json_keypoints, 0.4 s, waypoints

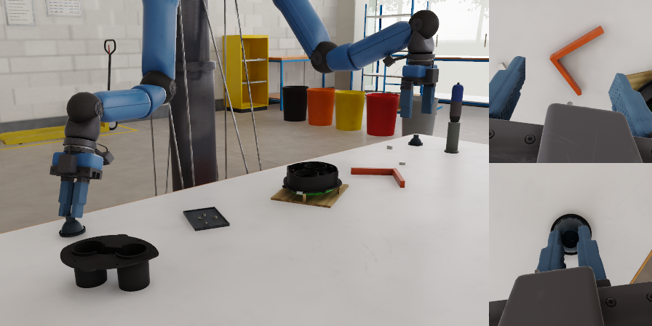R 328 -605 47, 25 -33 -91, -81 -59 -1, 19. L 606 245 201, 0 0 -100, 0 -100 0, 94. Base. Camera 1272 -910 389, -75 62 -25, 64 77 -1
{"right": {"points": [297.3, -565.8, 156.7, 343.2, -593.6, 47.7, 312.2, -616.5, 47.3]}, "left": {"points": [606.2, 244.8, 320.9, 606.4, 188.1, 200.8, 606.3, 302.1, 201.1]}, "base": [0.0, 0.0, 0.000]}

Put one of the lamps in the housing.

{"right": {"points": [306.6, -537.1, 196.7, 345.5, -570.0, 87.6, 329.5, -582.0, 87.3]}, "left": {"points": [606.2, 244.8, 321.1, 606.4, 188.1, 200.9, 606.3, 302.1, 201.2]}, "base": [0.0, -0.1, 0.000]}
